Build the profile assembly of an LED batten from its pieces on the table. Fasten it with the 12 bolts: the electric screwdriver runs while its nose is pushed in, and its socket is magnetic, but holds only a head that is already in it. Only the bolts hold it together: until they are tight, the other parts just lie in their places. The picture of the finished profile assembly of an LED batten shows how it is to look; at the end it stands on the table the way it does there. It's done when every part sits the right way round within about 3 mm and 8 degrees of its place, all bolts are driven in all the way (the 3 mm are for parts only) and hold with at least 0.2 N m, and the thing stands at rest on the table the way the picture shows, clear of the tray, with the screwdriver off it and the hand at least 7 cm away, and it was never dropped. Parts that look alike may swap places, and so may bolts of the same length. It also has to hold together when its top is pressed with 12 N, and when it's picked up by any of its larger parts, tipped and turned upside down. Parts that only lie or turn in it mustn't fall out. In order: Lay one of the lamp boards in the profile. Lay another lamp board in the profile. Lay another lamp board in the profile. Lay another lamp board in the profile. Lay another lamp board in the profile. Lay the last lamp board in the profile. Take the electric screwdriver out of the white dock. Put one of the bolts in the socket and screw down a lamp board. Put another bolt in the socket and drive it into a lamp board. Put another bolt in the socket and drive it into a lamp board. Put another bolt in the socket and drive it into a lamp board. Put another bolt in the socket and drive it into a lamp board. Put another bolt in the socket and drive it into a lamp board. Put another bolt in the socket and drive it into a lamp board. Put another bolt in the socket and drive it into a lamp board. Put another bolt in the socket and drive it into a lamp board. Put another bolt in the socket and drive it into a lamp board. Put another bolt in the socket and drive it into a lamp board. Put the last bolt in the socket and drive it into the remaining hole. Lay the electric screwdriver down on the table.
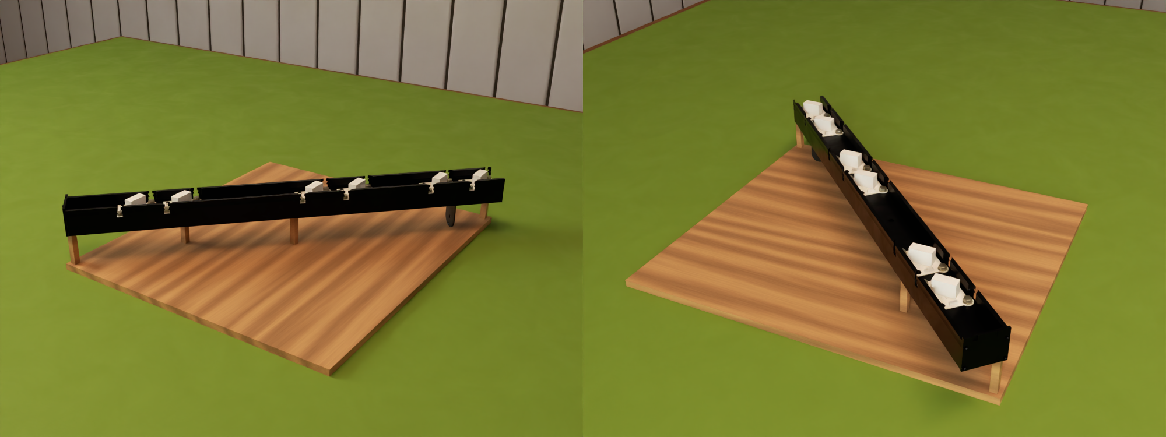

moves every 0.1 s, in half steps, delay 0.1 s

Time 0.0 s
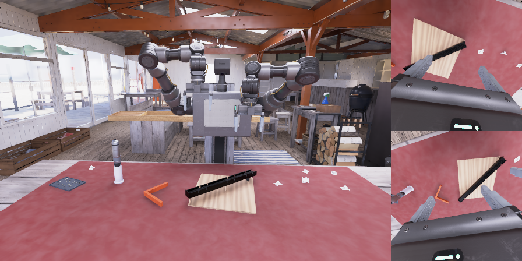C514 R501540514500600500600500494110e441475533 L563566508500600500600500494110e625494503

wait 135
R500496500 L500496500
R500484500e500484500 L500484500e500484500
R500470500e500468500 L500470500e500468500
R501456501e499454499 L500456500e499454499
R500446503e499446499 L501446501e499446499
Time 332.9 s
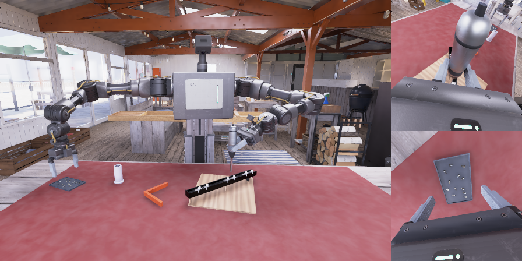C514 R335617500501600501536499593110e352519550 L537579480418548468463500593036e650534530

hold
hold
hold
hold
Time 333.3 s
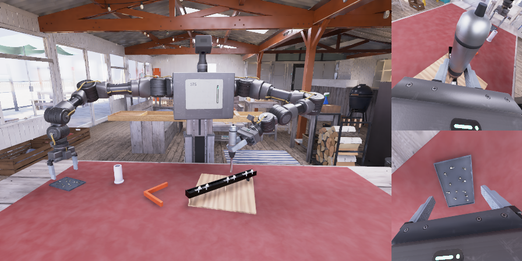C514 R335618500500600501537499593110e351519550 L537579480418548468463500593036e650534530

hold
hold
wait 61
R499500501500506500494
R497500503500516500500
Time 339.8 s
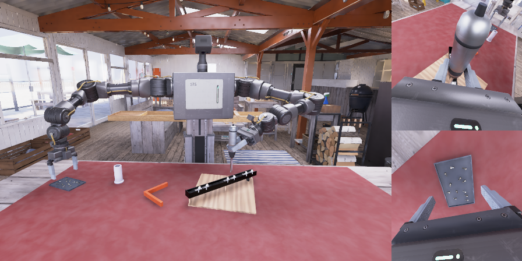C514 R334618500500600501538500593110e351519550 L537579480418548468463500593036e650534530

R494500505500532500484
R492500510500548500500
R491502511500558500489
R491502511500562500500
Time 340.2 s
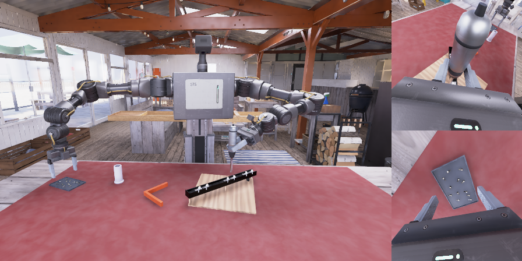C514 R333619501500600501563499577083e351519551 L537579480418548468463500593036e650534530

R491502511500564500488
R491502511500566500500
R489502512500568500489
R488502511500566500500
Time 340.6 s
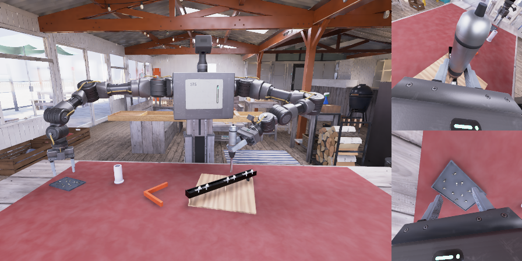C514 R331619503500600501591500542060e351519552 L537579480418548468463500593036e650534530

R489504512500568500489
R491504511500566500500
R491502511500566500488
R490502509500566500500
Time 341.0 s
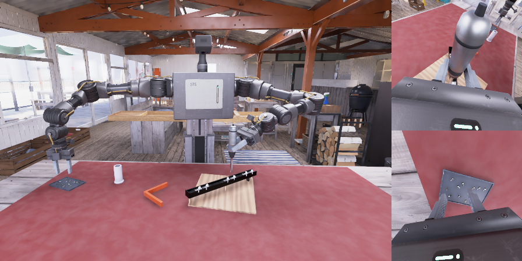C514 R329620505501600501600500497036e351519553 L537579480418548468463500593036e650534530

R491502511500566500489
R491502511500566500500
R491502511500566500489
R490504509500566500500
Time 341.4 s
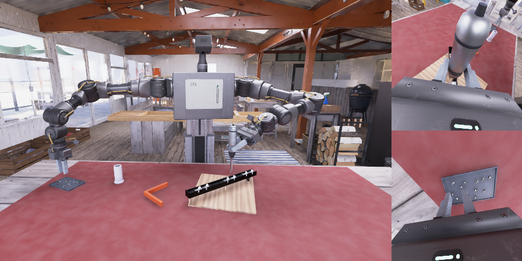C514 R327620507501600500588500453014e351519554 L537579480418548468463500593036e650534530

R491506508500562500494
R494508508500554500500
R495516507499540501500
R495526507
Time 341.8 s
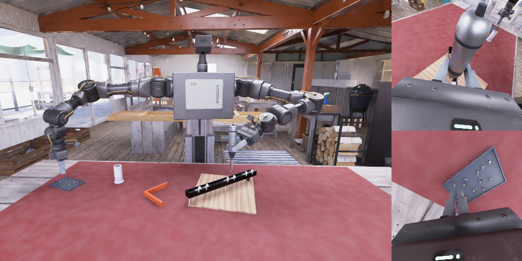C514 R326622509500600500564500423007e351519554 L537579480418548468463500593036e650534530

R496526504500506500500
R497516503
hold
hold
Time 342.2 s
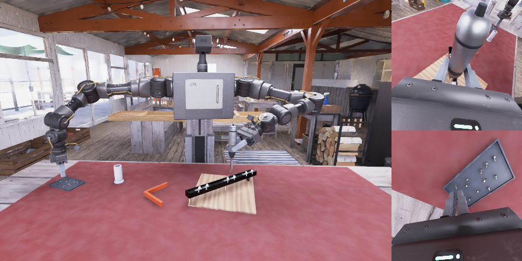C514 R325626509500600500562500422007e351520552 L537579480418548468463500593036e650534530

hold
hold
hold
hold
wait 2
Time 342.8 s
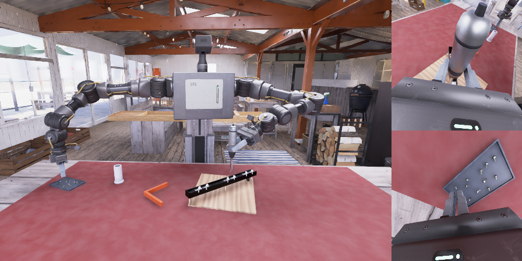C514 R325626509500600500562500422007e351520553 L537579480418548468463500593036e650534530

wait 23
R500500500
R500504500
R500508500
R500510500
R500510500
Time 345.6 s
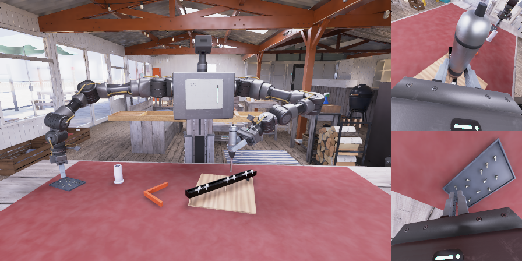C514 R325627509500600500562500422007e351520552 L537579480418548468463500593036e650534530

R500510500
R499508501
R499508501
R499508501
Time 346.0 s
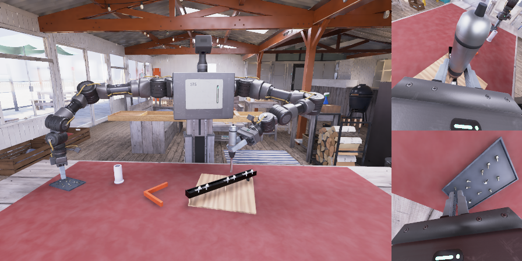C514 R325629509500600500562500422007e351521550 L537579480418548468463500593036e650534530

R500508500
R500508500
hold
R500504500
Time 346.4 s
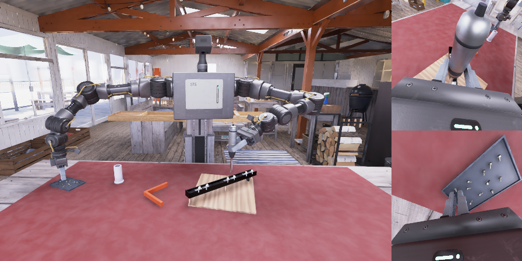C514 R325631509500600500562500422007e352521549 L537579480418548468463500593036e650534530

hold
R501504501
R501504501
R500504500
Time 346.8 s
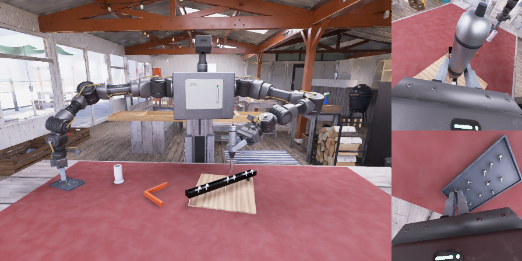C514 R325632509500600500562500422007e352521549 L537579480418548468463500593036e650534530

R500504500
R500504500
hold
R500500500 L500500500
hold
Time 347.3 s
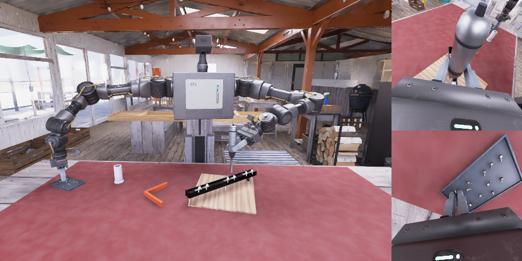C514 R325632509500600500562500422007e352522548 L537579480418548468463500593036e650534530

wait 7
R499500501500500500493
hold
hold
R501500501
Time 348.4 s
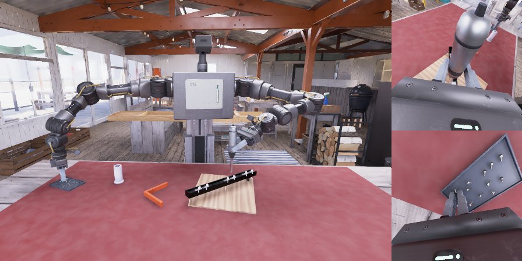C514 R325632509500600500562500422002e352522548 L537579480418548468463500593036e649534530

hold
hold
hold
hold
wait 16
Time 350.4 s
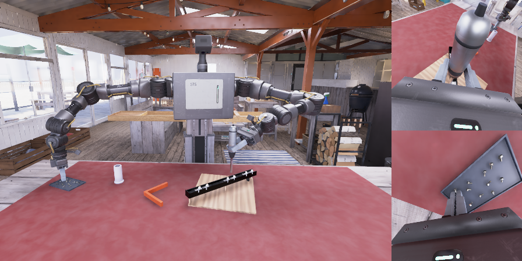C514 R325632509500600500562500422002e352522549 L537579480418548468463500593036e649534530

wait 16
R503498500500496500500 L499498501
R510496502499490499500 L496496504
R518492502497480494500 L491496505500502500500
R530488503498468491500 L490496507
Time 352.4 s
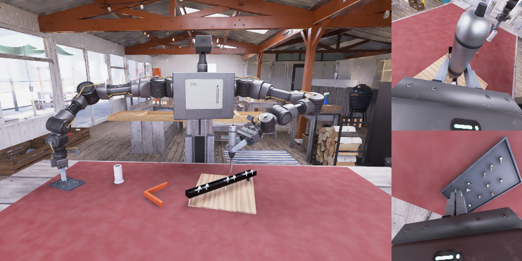C514 R326632509501600500566499425002e352521550 L536579480418548468463500593036e649534529

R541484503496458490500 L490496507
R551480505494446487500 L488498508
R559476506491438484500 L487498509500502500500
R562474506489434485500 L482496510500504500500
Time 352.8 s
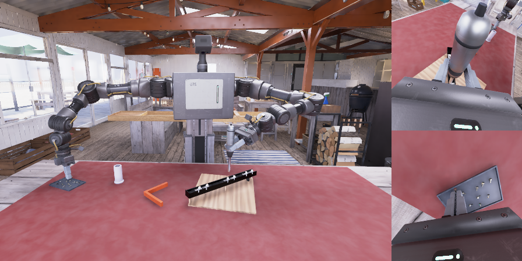C514 R335628510509600498586491449002e351519556 L534579481418548468464500593036e648535528

R561476504487434485500 L481496512
R561476504485434487500 L478496512500504500500
R562476506485434487500 L475496514
R562476506482436486500 L471494516499504501500
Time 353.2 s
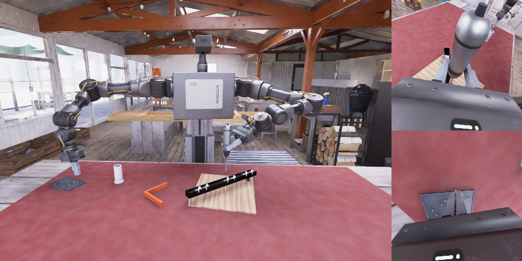C514 R347623510520598495598480494002e350518562 L530579484417548471466500594036e646535525

R562476506479436486500 L468496518499504501500
R561474504478436488500e499498528 L465494518500506500500
R561474504476436489500 L464494519500506500500
R562474506474438489500 L464494519
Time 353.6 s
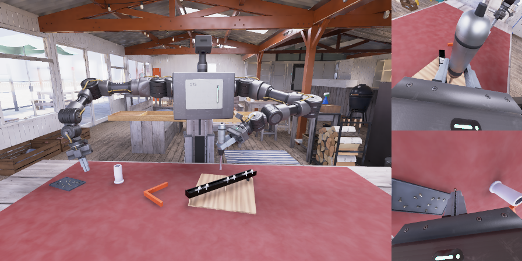C514 R359618512530595493588475539002e350517568 L523578487417548473469500595036e641537520

R562474506472438487500 L464496519500504500500
R561474507471438489500 L465494521500506500500
R562472506469438490500e502500523 L465494518500506500500e473498476
R562472506468440491500 L465494518499506501500
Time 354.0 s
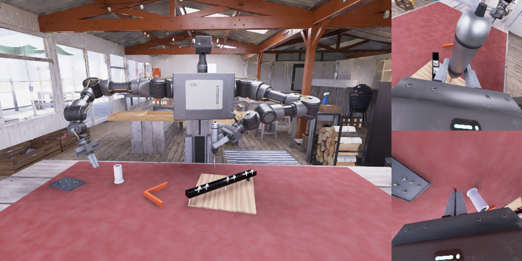C514 R371613513541591490561481577002e350515572 L516577491416548476473500596036e636538516

R561474504467442490500 L465496518499506501500
R561476507465442491500 L465498521
R562474506462442491500 L464496519500504500500
R561474504461444492500 L464494519500506500500
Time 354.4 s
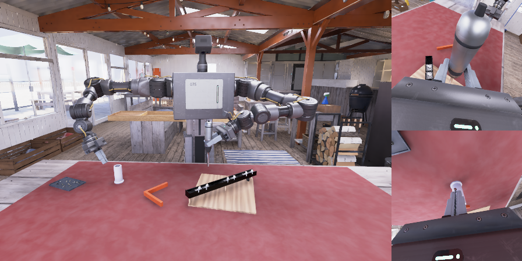C514 R384608514551585488524499597002e350515576 L509577494415548479476500597036e630539511

R559474506459446491500 L464494519500506500500
R562472506458446492500e502502517 L462494521500506500500
R562472506457448491500 L462496521
R561474504455450492500 L464496519500504500500e464498476
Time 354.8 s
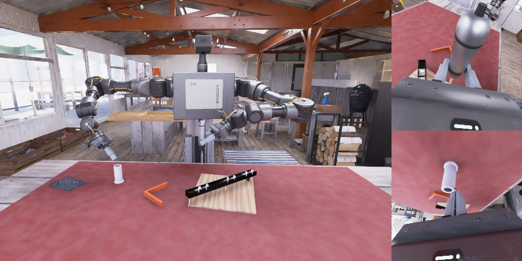C514 R396603514560579486487527595002e350514579 L501576498414548482480500598036e623540507

R559474506454450493500 L464496519501506501500
R559472506452450495500 L465494518500506500500
R558472504451452493500 L466494520500506500500
R559478506449454495500 L465494521
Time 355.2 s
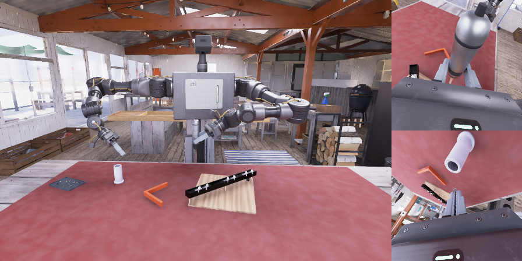C514 R408598515568571484459555572002e350515581 L494576502414549485483500599036e616540502

R559482506449456495500 L464494519499504501500
R559488506446458495500 L464494519499506501500
R556492506445458496500 L465496518500506500500
R554498505445460496500 L466496520501506501500
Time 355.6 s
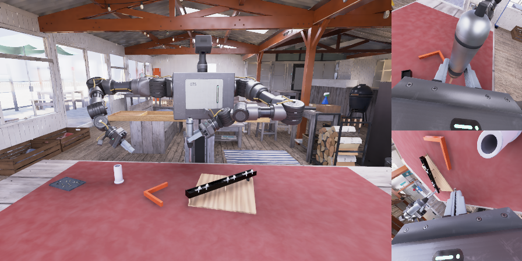C514 R420595516576563482445577533002e350515580 L487575506413548488487501599036e608540499

R554504505445462496500e498514480 L465496521500506500500
R554510505442464496500 L465496518
R554514505441464497500 L464494519500504500500
R549520507441466497500e497502438 L464494519500506500500
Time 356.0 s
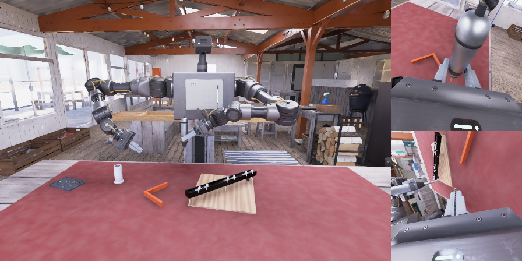C514 R430596517582553480444581485002e350518574 L479575510413549491490500600036e600541496

R548526505441468497500 L465494518500506500500e460492488
R549532507438470497500e504514410 L467496517500504500500
R549536504436472498500 L468496518499504501500
R549536507436474498500e513544418 L469494517499504501500
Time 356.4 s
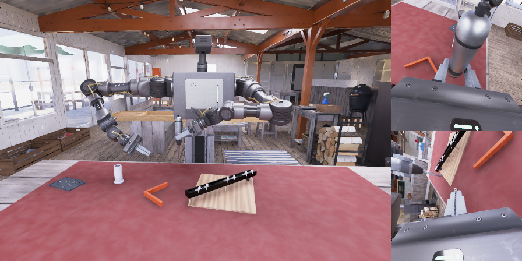C514 R440601518588543479453567442002e350520557 L472574513413549494494500600036e592540494

R548536505436476498500e516558437 L474498516501504501500
R548534505436476498500e518566451 L478500514501504501500
R551532505434478498500 L480504513500504500500
R552530504434480498500 L487512509
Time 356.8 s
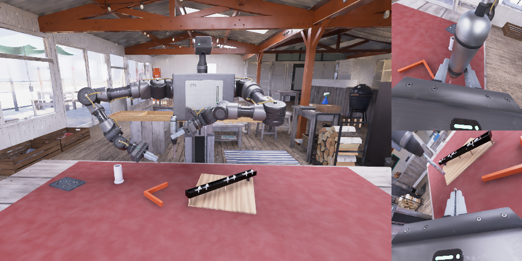C514 R450608519592532478467534412001e354533546 L467574516412548497497500600036e586541493

R555528501442484499500 L494516505
R558522496462490500500 L499514501
R558514493479496500500 L500512500
R554506491 L501510501
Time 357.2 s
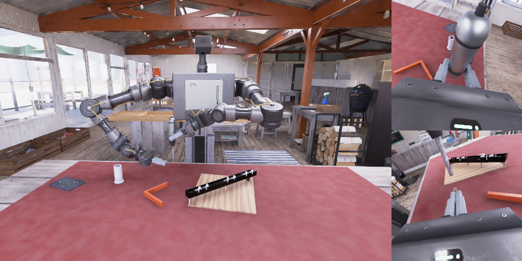C514 R461614518595523477476502403001e360545537 L465577517413549497497500600036e585544494

R538502495 L501506501
R519500497
R504498499 L500500500
hold
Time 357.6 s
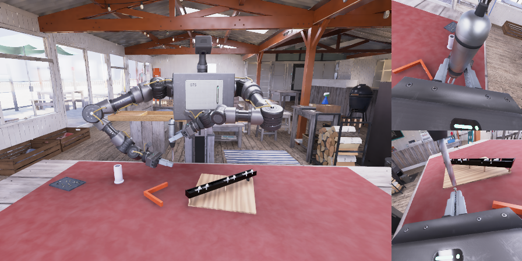C514 R468614517595523477476500403001e362548535 L465579517413549497497500600036e585545494

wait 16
R500500500500500500509
R500498500
R501494499
R503492500
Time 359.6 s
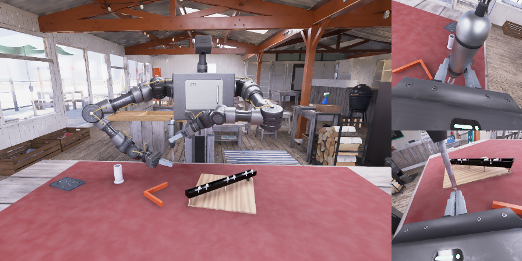C514 R468614517595523477476500403001e362548535 L465579517413549497497500600036e585545494

R504492499
R503494500
R500494500500500500509
R500494500
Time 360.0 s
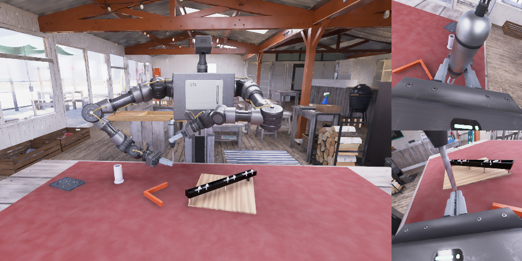C514 R468612517595523477476500403002e361547535 L465579517413549497497500600036e585545494

R500494500500500500509
hold
R500496500
R500496500
